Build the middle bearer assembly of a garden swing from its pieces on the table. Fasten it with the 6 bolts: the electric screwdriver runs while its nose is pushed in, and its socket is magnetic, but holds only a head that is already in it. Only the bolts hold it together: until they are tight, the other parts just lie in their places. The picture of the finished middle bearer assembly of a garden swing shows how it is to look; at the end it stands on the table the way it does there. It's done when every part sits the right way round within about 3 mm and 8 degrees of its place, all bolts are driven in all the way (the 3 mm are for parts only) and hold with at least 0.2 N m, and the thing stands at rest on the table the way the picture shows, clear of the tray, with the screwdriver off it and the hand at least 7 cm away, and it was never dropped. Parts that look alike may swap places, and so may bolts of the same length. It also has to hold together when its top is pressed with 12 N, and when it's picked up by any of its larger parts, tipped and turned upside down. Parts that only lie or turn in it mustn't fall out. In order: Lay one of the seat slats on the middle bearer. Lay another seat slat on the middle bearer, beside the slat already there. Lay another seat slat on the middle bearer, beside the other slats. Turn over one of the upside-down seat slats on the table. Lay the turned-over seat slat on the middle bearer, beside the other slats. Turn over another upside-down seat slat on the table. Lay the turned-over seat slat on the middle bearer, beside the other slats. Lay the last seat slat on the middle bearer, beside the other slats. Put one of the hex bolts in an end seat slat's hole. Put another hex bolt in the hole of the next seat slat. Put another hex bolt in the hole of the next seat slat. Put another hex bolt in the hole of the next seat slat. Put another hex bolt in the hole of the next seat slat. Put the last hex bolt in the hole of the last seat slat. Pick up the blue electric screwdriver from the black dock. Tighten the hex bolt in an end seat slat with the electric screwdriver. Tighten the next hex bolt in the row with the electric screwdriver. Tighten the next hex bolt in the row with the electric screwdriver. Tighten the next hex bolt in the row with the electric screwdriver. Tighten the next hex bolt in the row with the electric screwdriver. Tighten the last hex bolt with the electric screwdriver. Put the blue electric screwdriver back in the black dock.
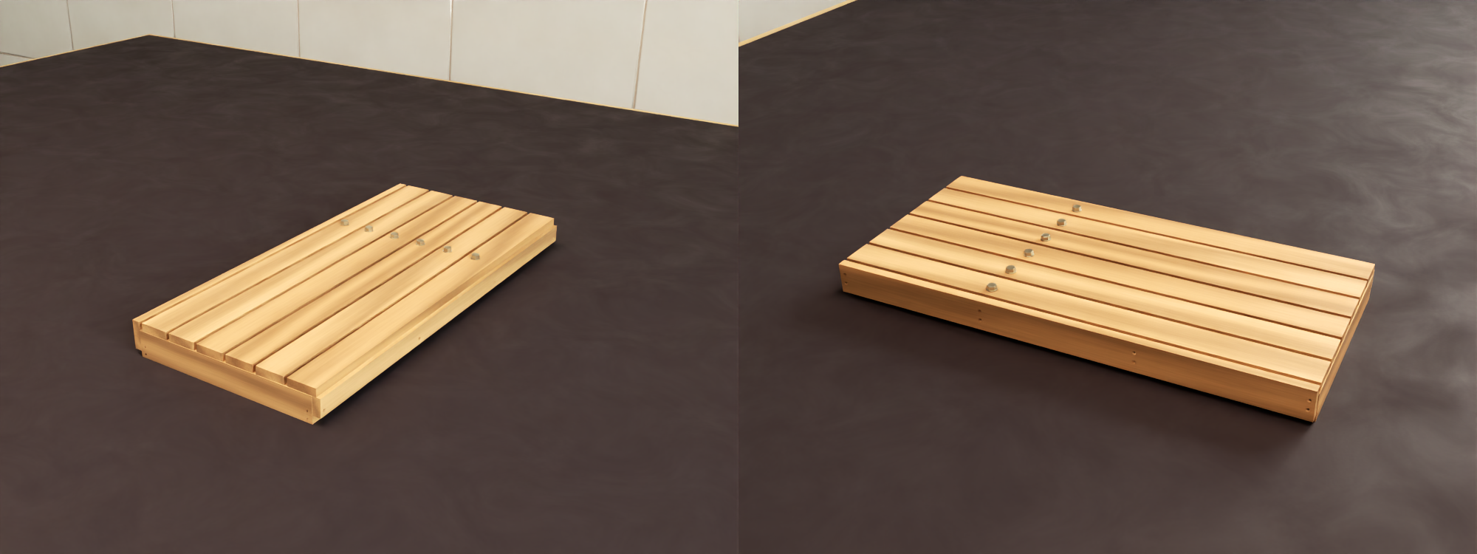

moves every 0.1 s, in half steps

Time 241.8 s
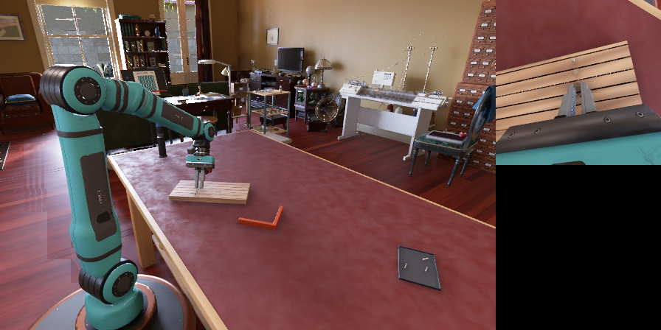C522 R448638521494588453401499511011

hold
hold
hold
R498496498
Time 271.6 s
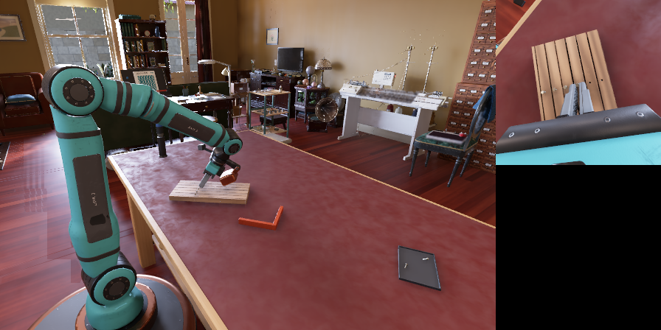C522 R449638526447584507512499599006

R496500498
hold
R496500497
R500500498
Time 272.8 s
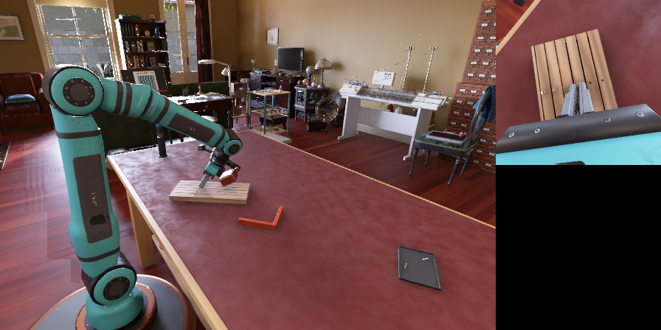C522 R449638525447584507512499599006

hold
hold
R498498498500500500505
hold
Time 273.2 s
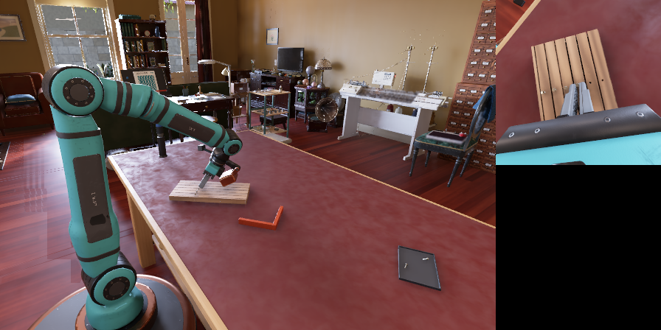C522 R449638525447584507512499599006

R500498500
R500498500
hold
hold
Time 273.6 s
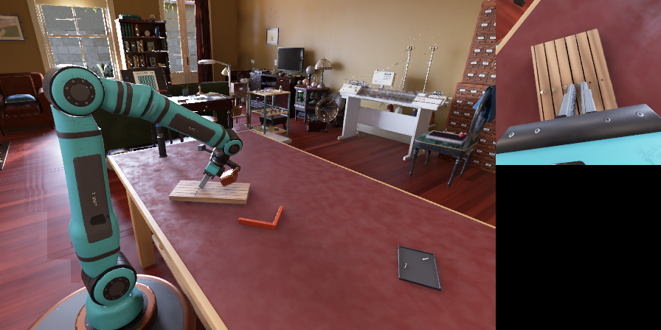C522 R449638525447584507512499599011

hold
hold
hold
hold
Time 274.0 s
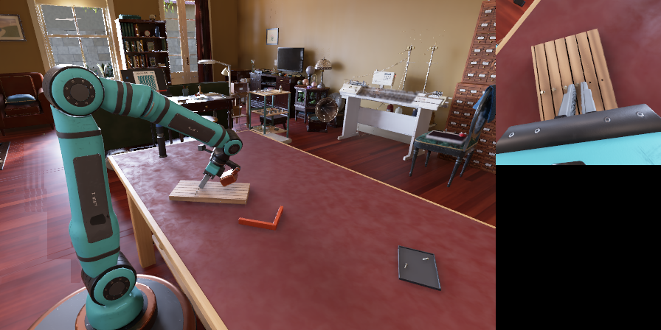C522 R449638525447584507512499599011

hold
hold
R498496498
R498492498
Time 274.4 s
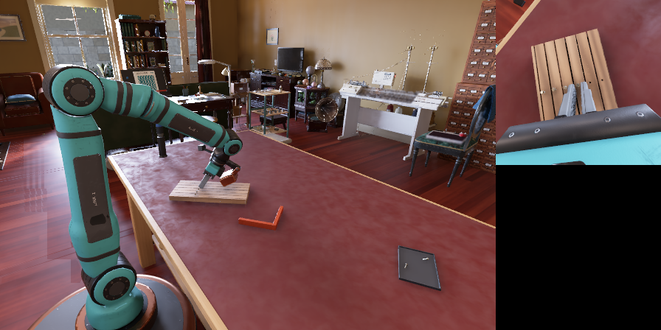C522 R449638525447584507512499599011

R500486498500500500503
R503480496
R515474490500500498500
R532472482500498496500
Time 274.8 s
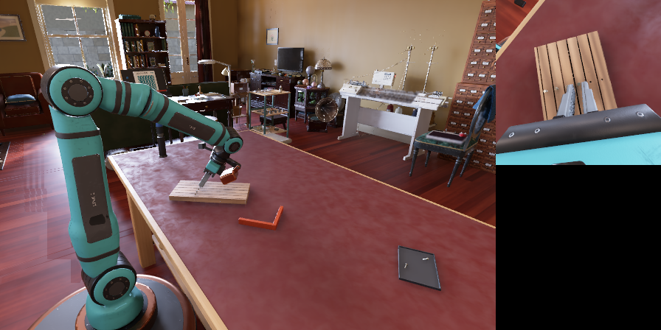C522 R450636525447584507512499599014

R553472471499498494500
R574478459499496492500
R593484449499496492505
R606492440499496490500
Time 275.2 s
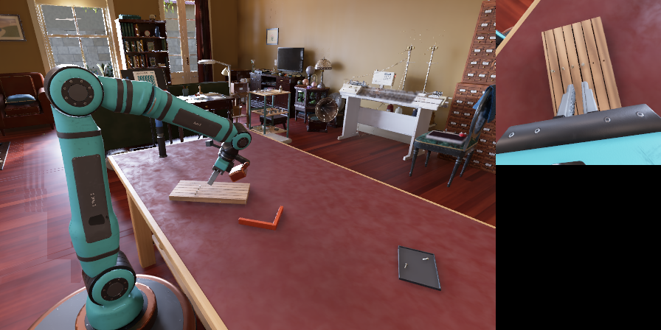C522 R460632520450586506511499599014

R612494436499496488503
R614494437499494488500
R615492437499494486500
R615494434499494488500
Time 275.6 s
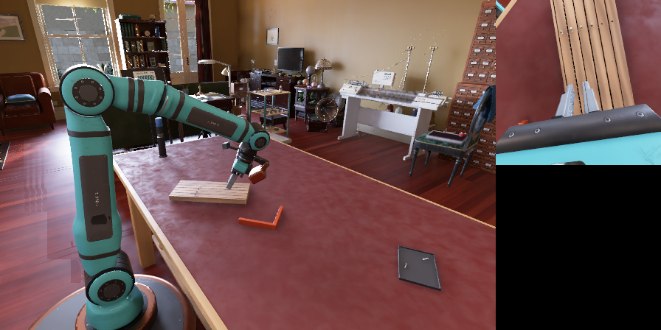C522 R482631508455589505508499600017

R615494431499494486500
R616494432497494488500
R616494433497496486500
R617494436497496486500
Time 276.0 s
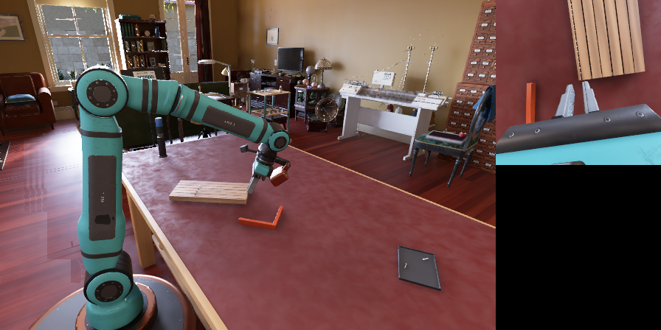C522 R500630498461592503505499600017

R617492435499496486500
R615492433500494488500
R614494432500494488500
R610494435500494486500
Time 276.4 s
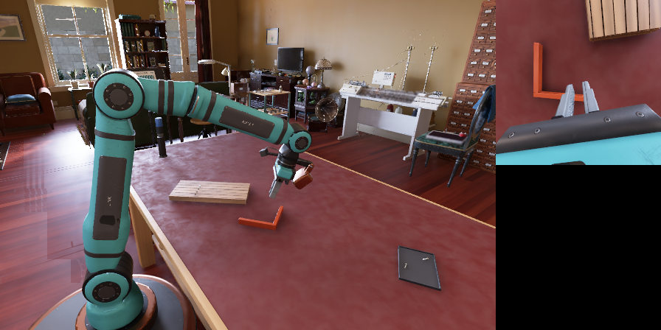C522 R523629485468595502502499600017

R611494436500494486504
R611492437500496486500
R616490436498496488500
R618488437498496488497
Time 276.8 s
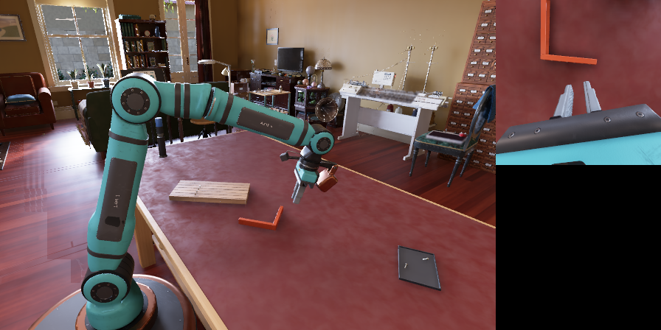C522 R542628474475597501499499600021

R621488437498494486500
R623490436500494486500
R622492435500494486500
R620492434500496488500
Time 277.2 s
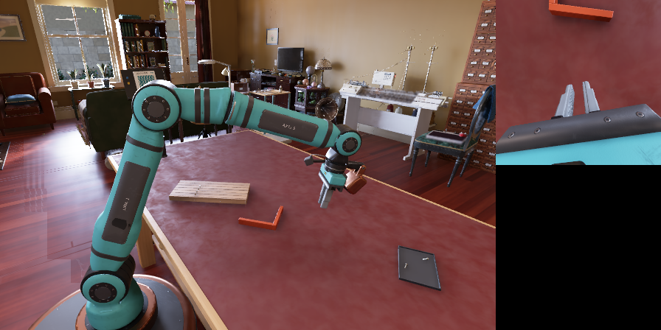C522 R564627464482598500496499600018

R617492433501496488500
R615490434501496486500
R614492434501494486500
R614492435499494486500
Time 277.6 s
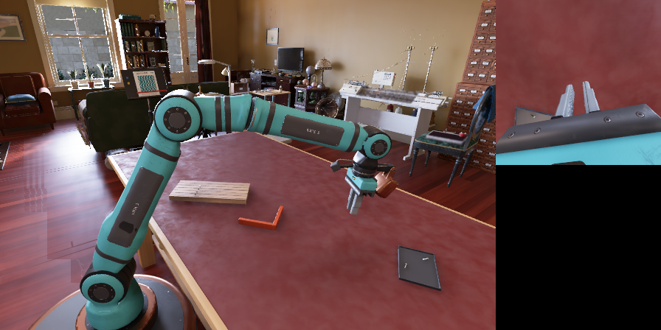C522 R584626452489599501493499600018

R615492434499494488504
R613490437501496488500
R606490441501496488500
R591492450501496488497
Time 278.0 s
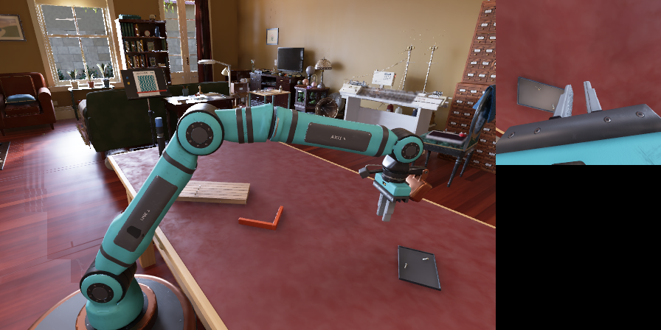C522 R602625442495600501490499600022

R572492461
R549494473501498494500
R530496483
hold
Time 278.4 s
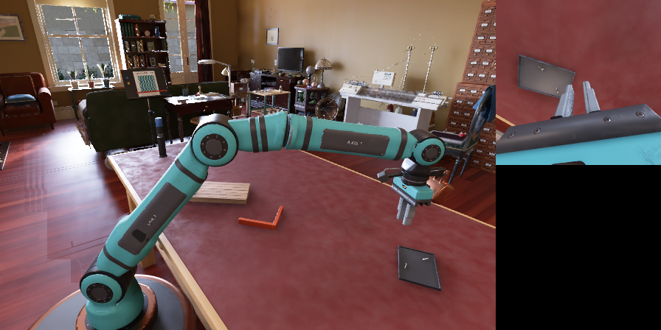C522 R615624436499600501488499599019

hold
hold
hold
hold
B498498500
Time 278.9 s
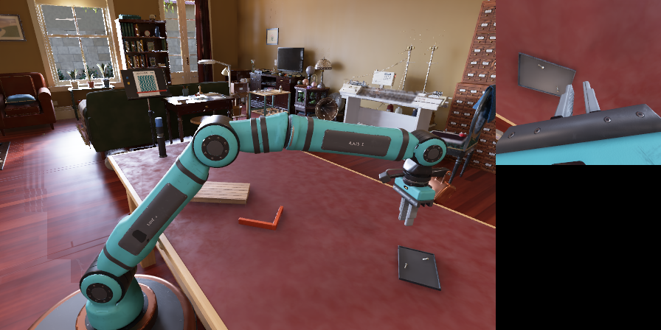C522 R616624435500600501488499599019

B493488500
B484475501
B478465501
B476463501
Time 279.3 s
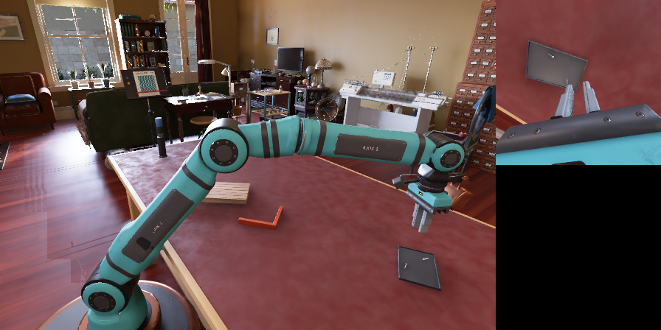C522 R623624425500600501488499599019

B481469500
B489482500
hold
hold
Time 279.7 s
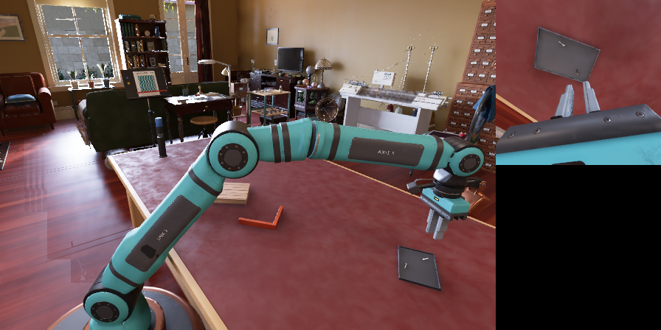C522 R627624419500600501488499599019

hold
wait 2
R498496498
hold
hold
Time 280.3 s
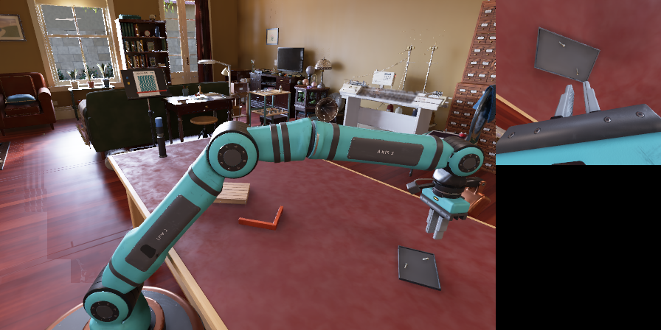C522 R627624419500600501488499599019

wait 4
R498500500
R498506498
R496518498
R496530500
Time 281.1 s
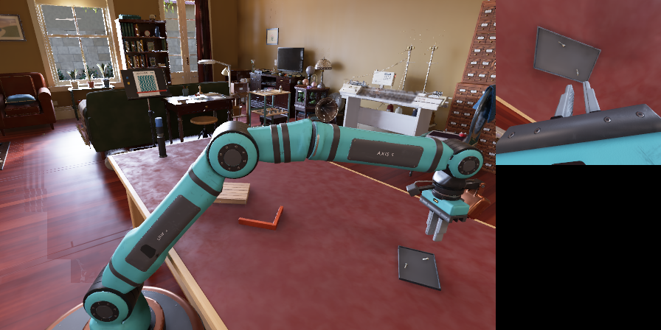C522 R627626419500600501488499599019

R494542499
R494550499
R496552498
R496546498
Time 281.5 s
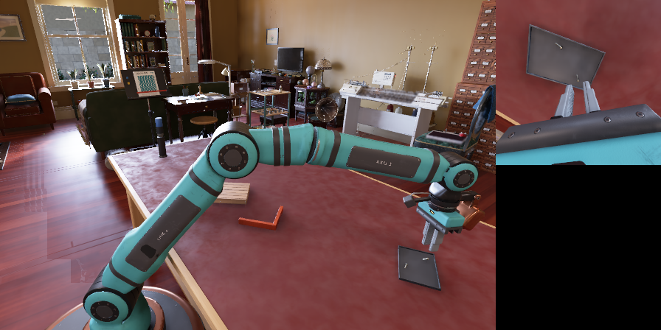C522 R626634419500600501488499599019

R498536498
R498524500
R498514500
hold
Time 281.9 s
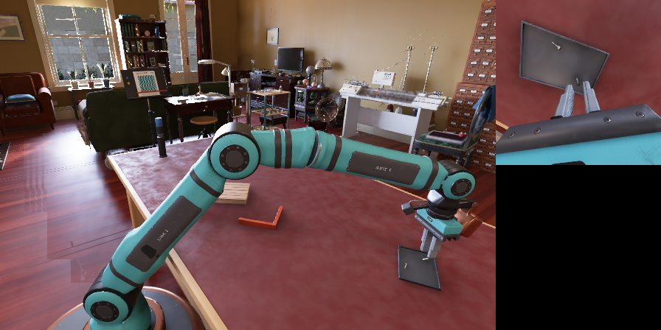C522 R627640419500600501488499599019

hold
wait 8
R498500498
R500504498498500498497
R500512498
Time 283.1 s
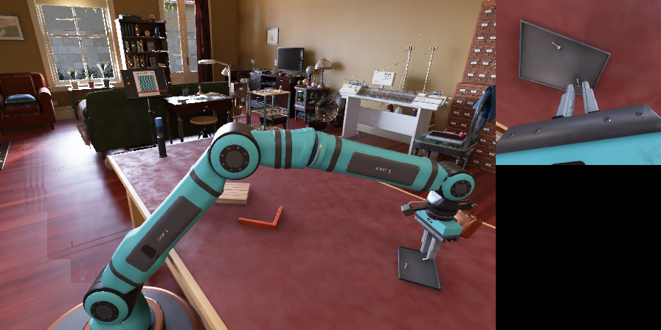C522 R627641419500600500488500599016

R502518500500502498497
R502518500
R500516498
R498508498
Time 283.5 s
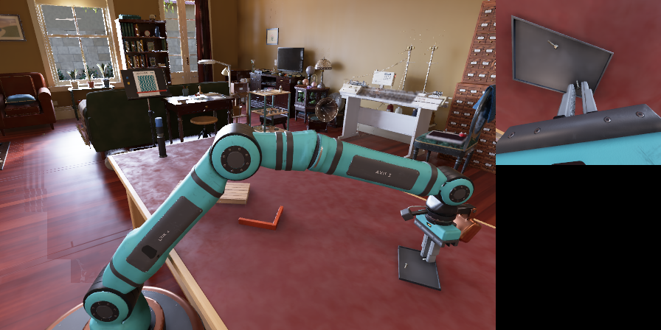C522 R627644419501600501489499599013

R498504498
hold
R498498500500500500497
hold
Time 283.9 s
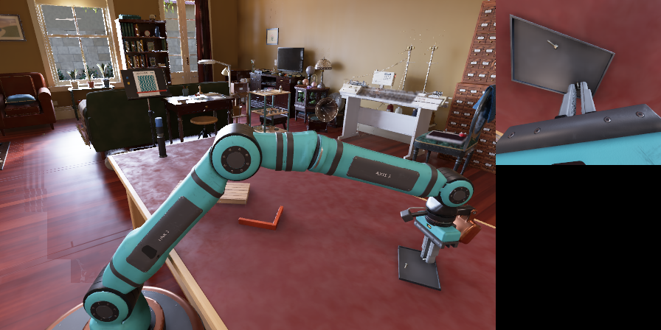C522 R627645419501600501489499599010

R498498500500500500497
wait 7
R498496500
R498492500
R498488500
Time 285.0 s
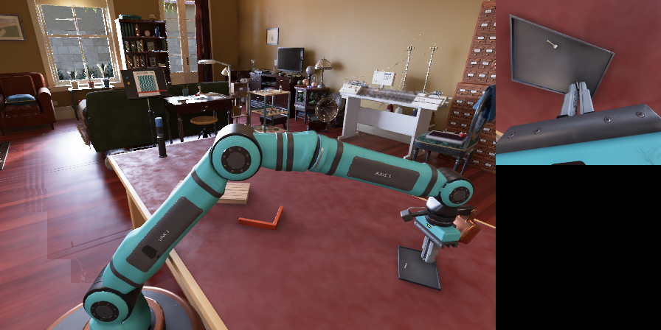C522 R627645419501600501489499599006

R496482500500508500500
R496478500500518500500
R496480502500538500500
R496486502500556500500
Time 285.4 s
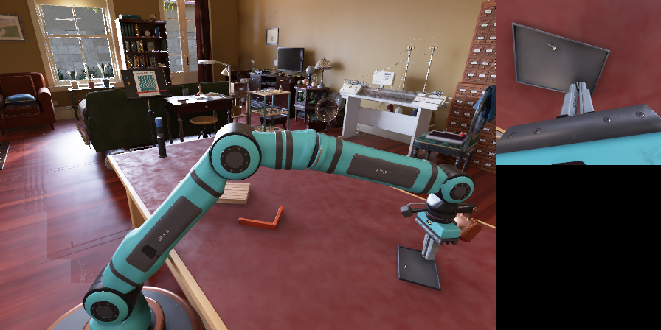C522 R627642419500600501495499600006

R494492504500570500500
R494496502500578500500
R493496503498580500500
R495496504497580499500
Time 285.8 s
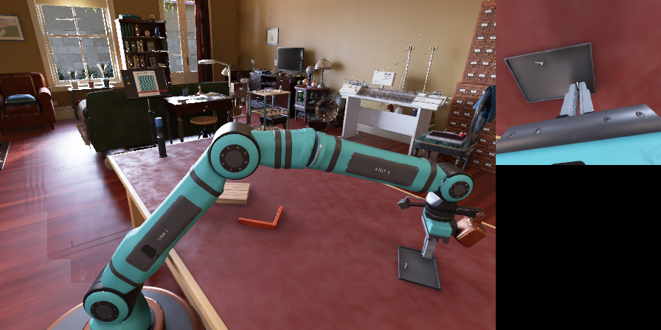C522 R626642419500600501542499591006

R494496505499580498500
R495496503500580500500
R493496503500580500500
R493496504500580500500
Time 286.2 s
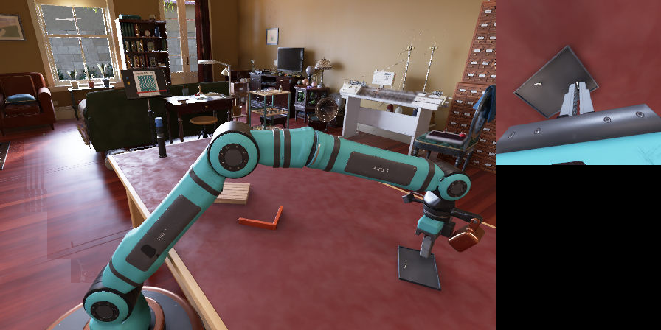C522 R626642420500600500580500560006

R492494504500580500500
R492494502500578500500
R493498501500570500500
R496504501500558500500
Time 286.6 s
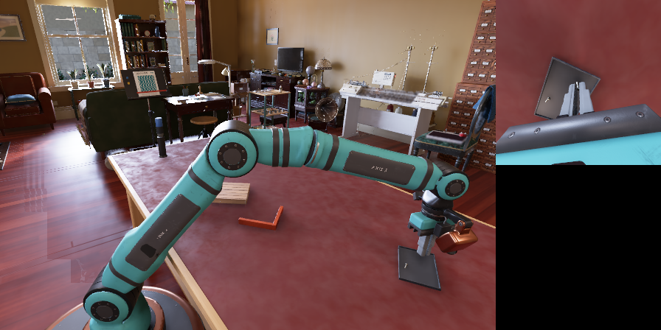C522 R625641421500600500598500518006

R496510501500540500500
R496514500500522500500
R496512500500510500500
R498508500
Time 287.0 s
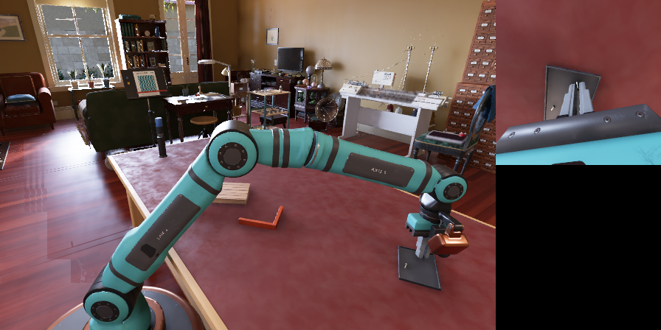C522 R624644421500600500600500499006

hold
hold
hold
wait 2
R498496498500500500506
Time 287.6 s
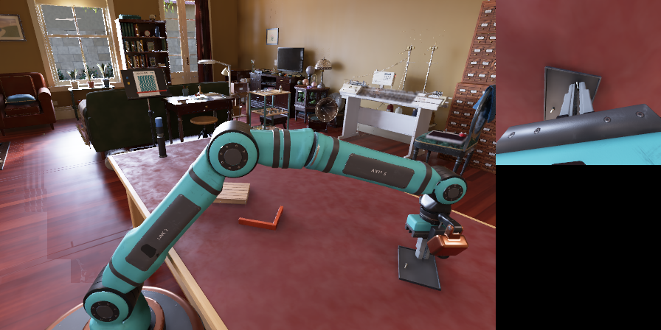C522 R624645421500600500600500499006

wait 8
R498496500
hold
hold
hold
hold
R498494500
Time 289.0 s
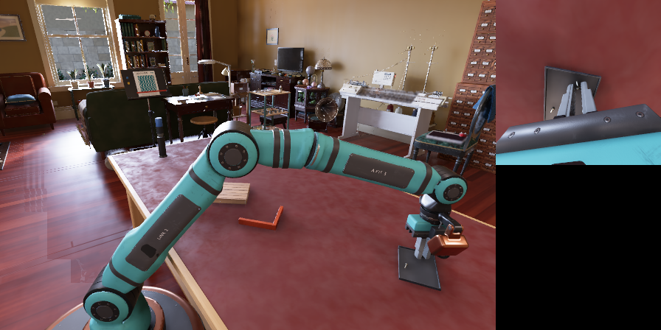C522 R624645421500600500600500499012

R498492500
R498484498500496498500
R500480494498490498505
R502472490496478500500
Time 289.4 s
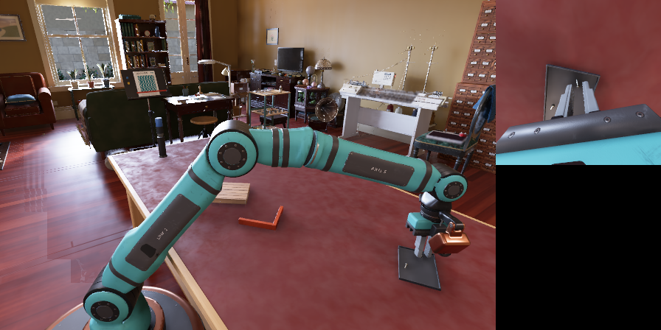C522 R625642421501600499600499502017

R506468484492466500500
R509468480490452500500
R510468475488440497500
R510472475489430496500
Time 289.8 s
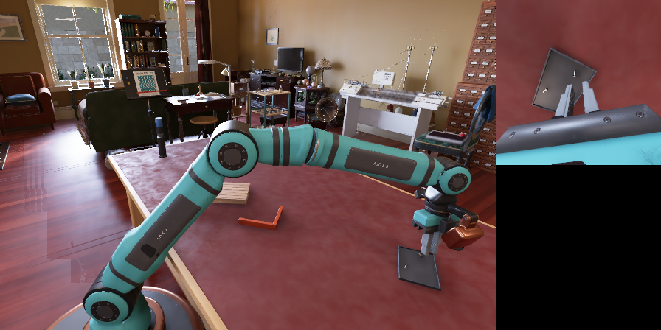C522 R627638417502600494595500531017

R511476476489426493503
R510480480490424492500
R506482485490422493497
R505484489491422492500
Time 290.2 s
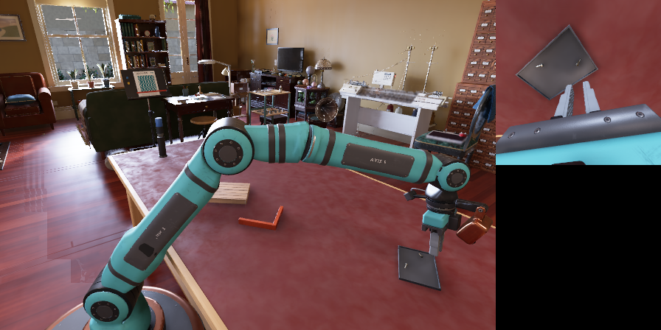C522 R628635414509599491575499566019

R504484493492422491500
R503486495495422488500
R500488497495422489500
R500488500496422488500
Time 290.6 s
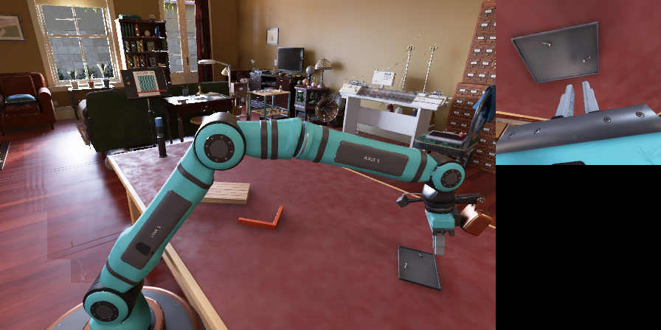C522 R629633414520598494531500595017

R498488501498422488500
R499488502500424485503
R499492504502424486500
R500492508504424484497
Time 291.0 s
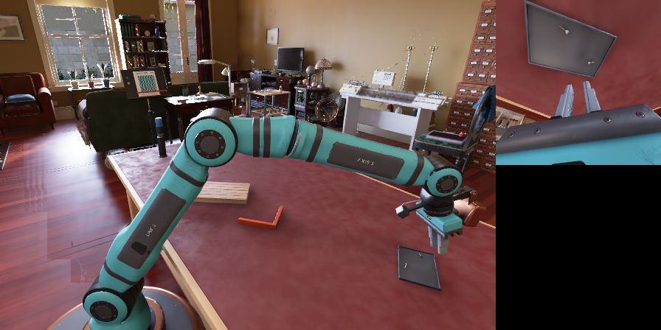C522 R630632414528596505485500599020

R501492510506422484500
R500492508508422483500
R499494508510424482500
R496496509514426480500
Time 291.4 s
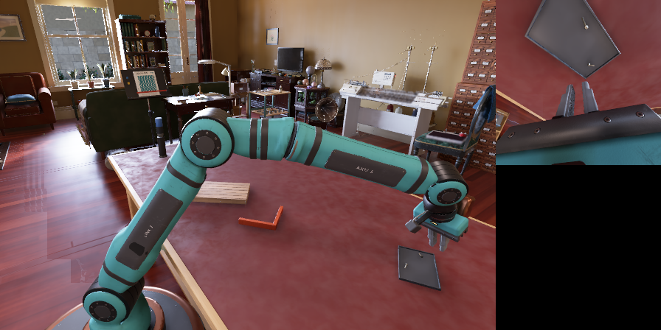C522 R630631416532593520447500585016

R495500508517426480500
R493502509523426480500
R492506511527428482500
R488508510533430484500
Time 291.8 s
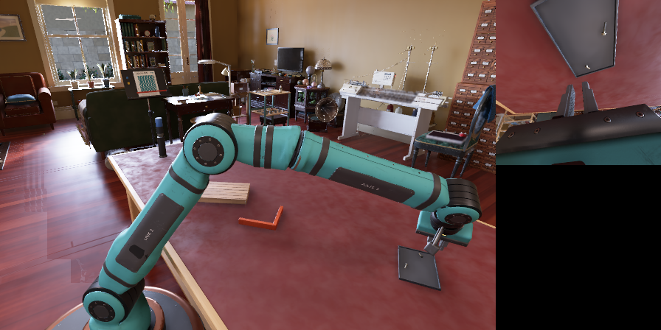C522 R629632418527584547413500549016

R483512511538432485500
R481518507538438487500
R481522505539444490500
R482524503534456495500
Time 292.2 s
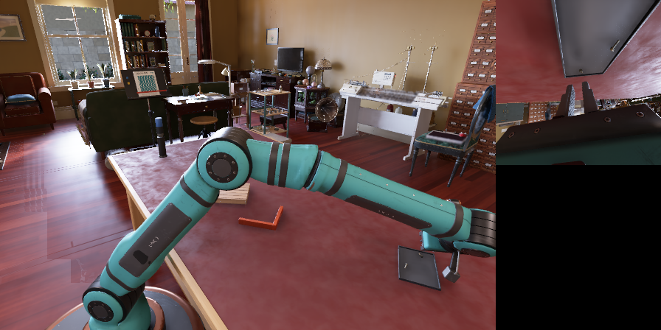C522 R626635419511570571401501515016

R484522501528466499500
R486518502518478500500
R490512501510488501500
R494506500
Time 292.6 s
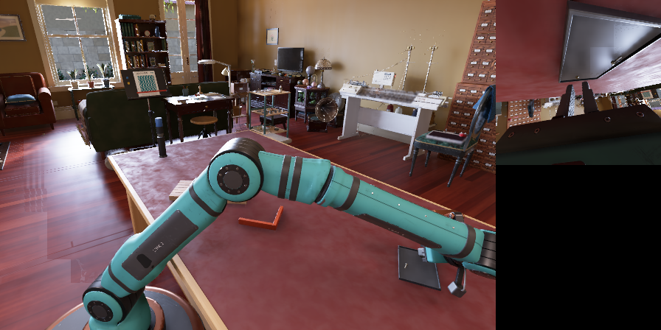C522 R624639420502562579400500502016

hold
R498498498500498500500
hold
hold
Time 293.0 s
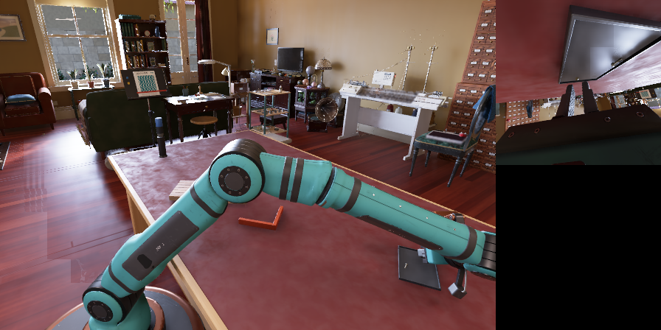C522 R624639420501562579400500501016

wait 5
R498500502
R498502502500500500496
R498508506
R498512508
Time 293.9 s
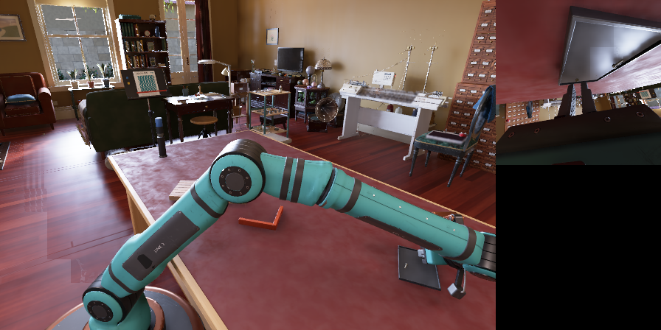C522 R624640420501562579400500501012

R498514510
R498512508
R498506504
R498502502
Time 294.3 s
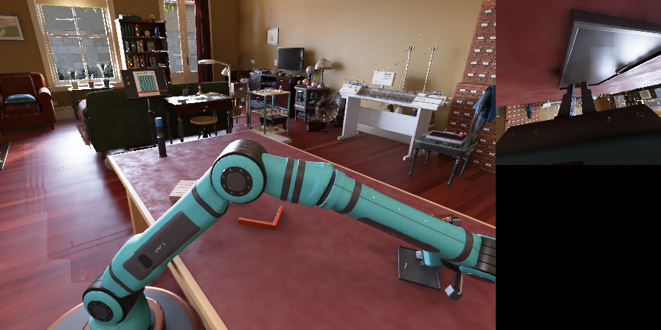C522 R625643422501562579400500501012

R498500500500502500496
hold
R498498500500500500497
hold
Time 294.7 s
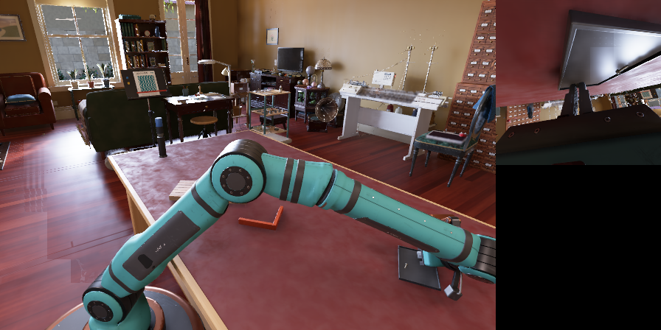C522 R625643422501562579400500502005

hold
R498496498
R498492498
R498496500
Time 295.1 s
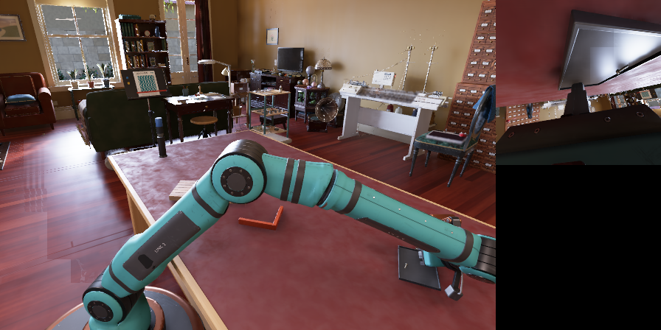C522 R625643422501562579400500502000

hold
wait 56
R498496498
R498492498
R498486498
